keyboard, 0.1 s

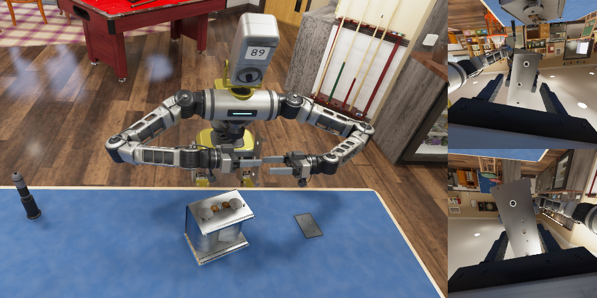R 168 639 745, 98 4 19, -19 27 94, 59. L 223 666 746, -99 4 -11, 9 -30 -95, 76. Base. Camera 1759, 7 63 77, 99 -11 0

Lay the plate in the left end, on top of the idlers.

R> a9 f6 s1 k1 q2 j4 x10 L> d7 f2 w1 k3 e3 l3
